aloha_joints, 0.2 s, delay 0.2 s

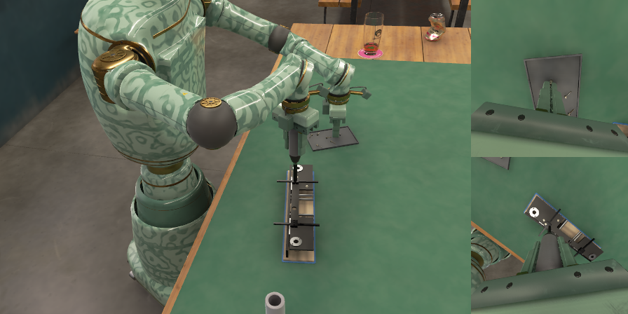R joints 101 35 -97 109 120 -101 45, 461 -131 162, 0 -1 -100, 86 -50 0, 33. L joints 64 24 -65 78 92 -110 -91, 543 153 15, 0 0 -100, 11 -99 0, 2. Torso joints 281. Base. Camera 616 -1026 856, -26 74 -62, 96 27 -9
[1.115, 0.425, -1.137, 1.369, 1.611, -1.927, -1.590, 0.02, 1.766, 0.610, -1.694, 1.897, 2.099, -1.764, 0.791, 0.30, 0.281, 0.000, 0.000, 0.000]

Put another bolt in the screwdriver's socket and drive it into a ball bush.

[1.116, 0.424, -1.137, 1.366, 1.611, -1.927, -1.591, 0.00, 1.758, 0.609, -1.698, 1.895, 2.089, -1.762, 0.791, 0.01, 0.281, 0.000, 0.000, 0.000]
